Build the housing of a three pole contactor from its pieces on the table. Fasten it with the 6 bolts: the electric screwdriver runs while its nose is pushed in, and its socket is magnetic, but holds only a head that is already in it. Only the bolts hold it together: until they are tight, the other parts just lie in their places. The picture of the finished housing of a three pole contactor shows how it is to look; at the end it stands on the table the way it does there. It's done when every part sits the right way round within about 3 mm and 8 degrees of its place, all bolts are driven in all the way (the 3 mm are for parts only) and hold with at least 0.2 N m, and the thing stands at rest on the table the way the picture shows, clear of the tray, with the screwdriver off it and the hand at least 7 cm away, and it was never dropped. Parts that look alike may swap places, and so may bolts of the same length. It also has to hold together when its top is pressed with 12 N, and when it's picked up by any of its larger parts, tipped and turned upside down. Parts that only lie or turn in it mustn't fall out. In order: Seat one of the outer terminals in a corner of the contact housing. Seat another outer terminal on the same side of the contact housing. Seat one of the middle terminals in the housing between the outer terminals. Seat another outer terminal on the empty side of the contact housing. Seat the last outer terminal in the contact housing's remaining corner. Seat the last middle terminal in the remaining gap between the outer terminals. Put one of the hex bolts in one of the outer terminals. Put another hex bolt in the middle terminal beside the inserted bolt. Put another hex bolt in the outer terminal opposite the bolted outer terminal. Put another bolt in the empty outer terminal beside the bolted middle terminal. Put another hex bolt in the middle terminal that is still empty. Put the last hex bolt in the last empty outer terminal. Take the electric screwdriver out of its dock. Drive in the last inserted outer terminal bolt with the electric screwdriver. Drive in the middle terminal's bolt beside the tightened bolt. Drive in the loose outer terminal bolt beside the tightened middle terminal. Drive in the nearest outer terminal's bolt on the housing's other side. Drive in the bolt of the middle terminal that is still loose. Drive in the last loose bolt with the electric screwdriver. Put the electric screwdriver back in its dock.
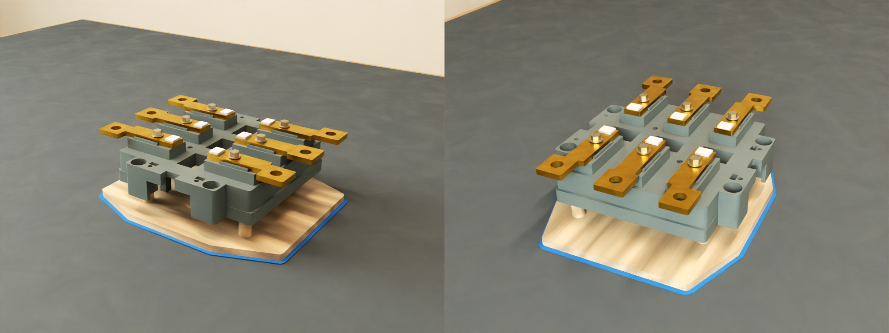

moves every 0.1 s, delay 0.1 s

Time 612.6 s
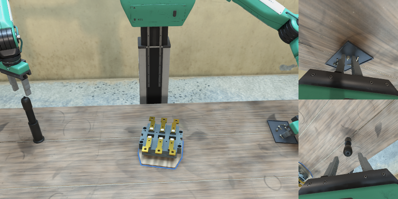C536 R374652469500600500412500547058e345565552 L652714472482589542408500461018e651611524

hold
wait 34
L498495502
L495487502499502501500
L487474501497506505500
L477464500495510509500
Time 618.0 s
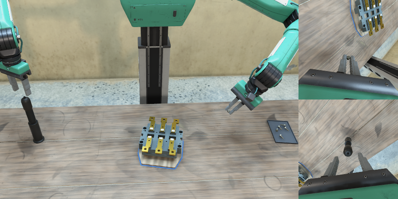C536 R374651469500600500412500547058e345565552 L576675467452587514439456566011e658604531

L442498498482517508500
L442502498481517508500
L444505499481517507500
L448510498481516506500
L451514497481515506500
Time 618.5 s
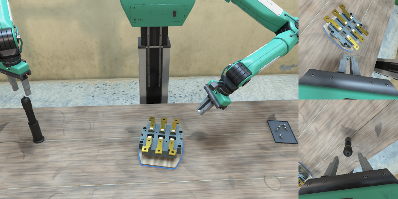C536 R374652469500600500412500547058e345565552 L546675466443582504470475592011e648615523

L458520498483514505500
L465524499486511504500
L475525500490507502500
L485524501494504501500
L494518501
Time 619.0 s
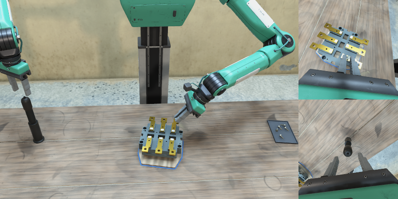C536 R374652469500600500412500547058e345565552 L525686465437577496493500600011e636627518

L499511502
hold
L501501502
hold
hold
hold
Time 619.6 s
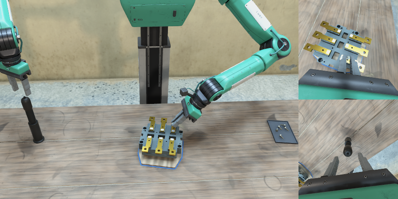C536 R374652469500600500412500547058e345565552 L523692465437577495494502600011e634630519

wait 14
L501501501
L501502501
L500503501
L500503501
L501502501
L501501501
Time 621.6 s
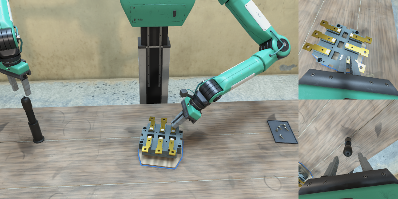C536 R374652469500600500412500547058e345565552 L523693465437577495494502600011e634631519

hold
L500500501
L499500501
L499500501
L499500501500500501500
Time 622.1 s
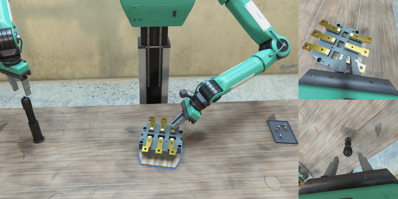C536 R374652469500600500412500547058e345565552 L523694465437577495494502600011e633631519

L498500501500500502500
L498500501501500505500
L499499501501500508500
L499499501501500510500
L500500501501500511500
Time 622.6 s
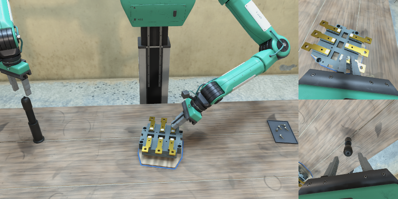C536 R375651469500600500412500547058e345565552 L523694465432573496494500600011e634631520

L501500501501500510500
L501500501501500508500
L500500501501500505500
hold
L500499501
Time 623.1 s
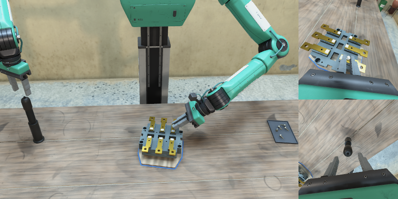C536 R374652469500600500412500547058e345565552 L523694465422563497494497600011e635633524

hold
hold
Le495508508
hold
hold
hold
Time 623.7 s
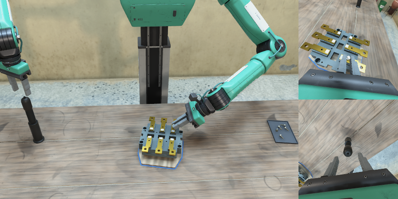C536 R374651469500600500412500547058e345565552 L523694465422563497494497600011e634635526

hold
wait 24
L500499501500500500514
L500499501500500500509
hold
hold
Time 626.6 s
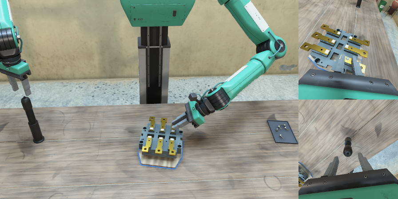C536 R374652469500600500412500547058e345565552 L523694465422563497494497600020e634635526

hold
R501499501 L504494501
L508488501499500500500
L517478502496501498500
L527472502493503495500
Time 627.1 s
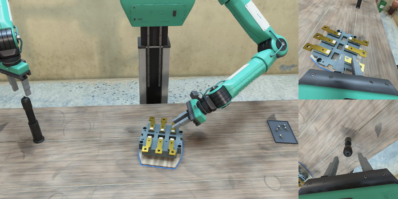C536 R374652469500600500412500547058e345565552 L524692465422563497494497600020e635633526

L540472502489505491500
L550477502485507488503
L555483502484508486500
L556488502483509485495
L556493503484510484500
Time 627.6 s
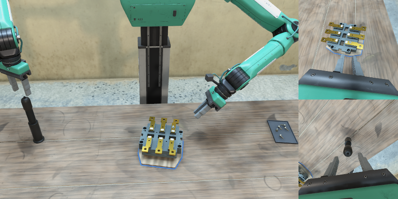C536 R374652469500600500412500547058e345565552 L548679466435575488507522597023e650618532

L556498504485511483500
L557501504486511482500
L559503504486512482500
L561505505487512482500
L562507505488512481500
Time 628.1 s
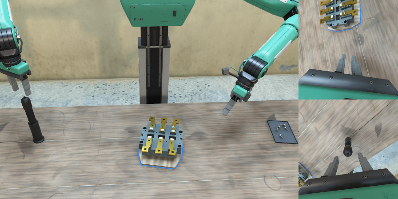C536 R374652469500600500412500547058e345565552 L578679467457587477536540584017e662601542

L561508503490512481500
L560510502491513481500
L558512502491513480500
L557515503492513479500
L556518504493513479500
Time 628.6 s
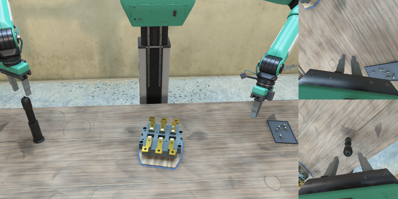C536 R374652469500600500412500547058e345565552 L610684468482593467567536565017e667588551

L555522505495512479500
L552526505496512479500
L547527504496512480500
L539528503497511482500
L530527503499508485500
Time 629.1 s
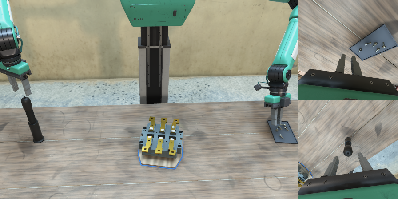C536 R374652469500600500412500547058e345565552 L637697469508591460589512544017e667587554

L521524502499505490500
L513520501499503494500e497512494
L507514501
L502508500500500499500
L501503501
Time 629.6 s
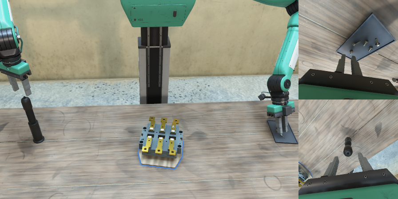C536 R375652469500600500412500547058e345566552 L645708469517589458593500537017e666594552

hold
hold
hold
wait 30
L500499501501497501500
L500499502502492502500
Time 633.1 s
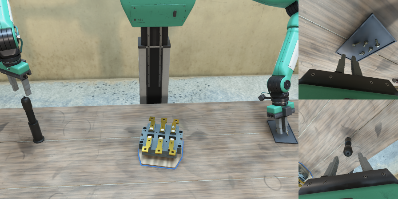C536 R374652469500600500412500547058e345566552 L645708470517589458593500538017e666594552

L500499502503484504500
L501498503505476507497
L501498504507469508507
L500497505508465507500
L499498506507464505500
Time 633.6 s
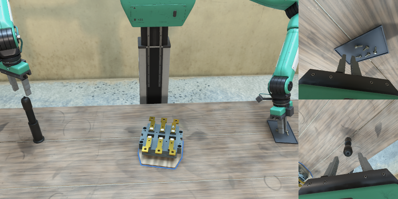C536 R374652469500600500412500547058e345566552 L646708471521594474570504571014e665596550

L500497506507464503500
L499498507507463502500
L500497506506463500500
L500498506506464498500
L500497506506463496500
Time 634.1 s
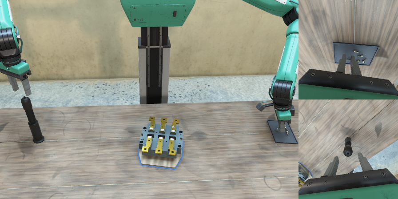C536 R374652469500600500412500547058e345566552 L645707474526597502511495599014e662602545

L499497506506464494500
L499498507505464492500
L500498508505465490500
L500498508505465489500
L499498507505468488500
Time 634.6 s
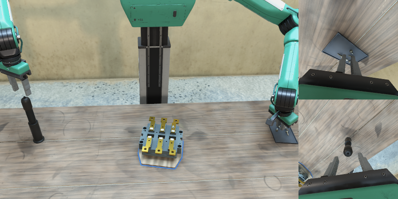C536 R374652469500600500412500547058e345566552 L645706477528592529447490584014e657610539

L499498506505471487500
L499499505504476489500
L499502505503482491500
L499504504502489494500
L500505504501495496500
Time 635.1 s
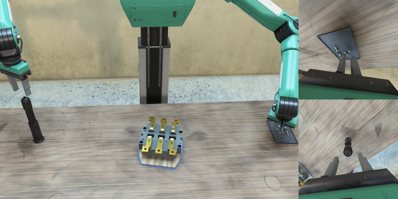C536 R374652469500600500412500547058e345566552 L645706479528583548415498553014e652616533

L500504502
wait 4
L500500501
hold
L500500501500499500500
hold
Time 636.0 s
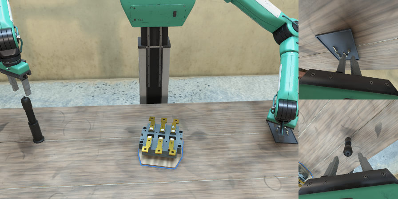C536 R374652469500600500412500547058e345566552 L644708480529583549414500551014e651618532

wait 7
L501501501
L501504502
L500508502
L499510502499500500500
L499510501
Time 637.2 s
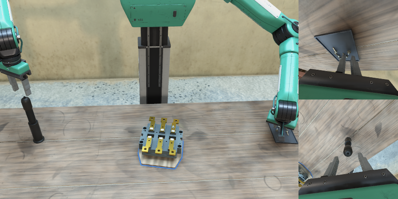C536 R374652469500600500412500547058e345566552 L645710480528582549413500550014e650619532

L500508501
L500506500
hold
hold
L501499501500500500485
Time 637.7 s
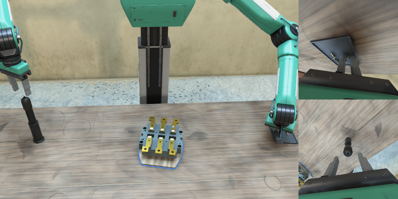C536 R374652469500600500412500547058e345566552 L644714480528583548413500550015e649621531

hold
hold
hold
hold
L500500501
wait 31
L499495501499500501500
L496489501
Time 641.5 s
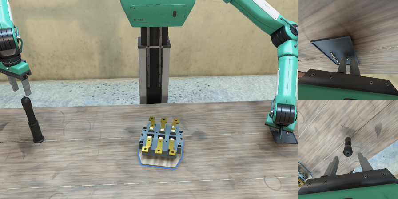C536 R374652469500600500412500547058e345566552 L644714480528583549413500550011e649621531

L489478499499502504500
L479468497499504507500
L469462497498505511500
L460464497497507514500
L454467497496508515500
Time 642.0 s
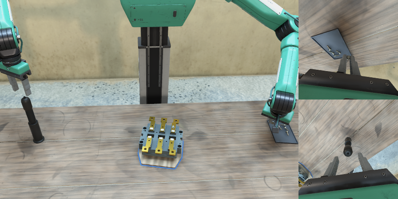C536 R374652469500600500412500547058e345566552 L634700479521587544417492555011e653615534

L449470497496508516500
L447473496496508516500
L446476496495509515500
L446479496494509515500
L446483496493509515500
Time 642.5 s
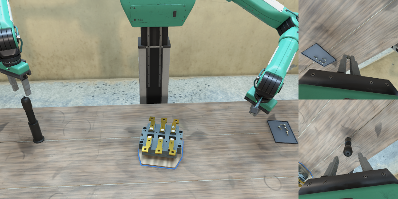C536 R374652469500600500412500547058e345566552 L607685477503594535432477569011e655613535

L447485495493509515500
L446485493493509514500
L445485493492509513500
L443486496491509513500
L442489497491509513500
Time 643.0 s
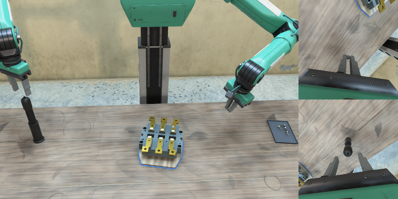C536 R374652469500600500412500547058e345566552 L581678474486596524449472581011e650618531

L440492497490509513500
L440495496490509513500
L442496495489509512500
L443498494489509512500
L444501493488509511500
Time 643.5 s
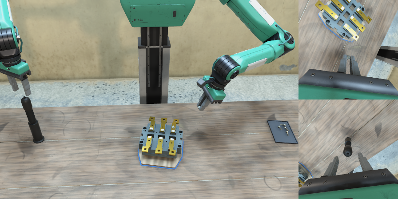C536 R374652469500600500412500547058e345566552 L547674471466593510471479594011e640628525

L445507493488508511500
L445512493488508510500
L450517494488507509500
L460522495489506508500
L473525497491505506500
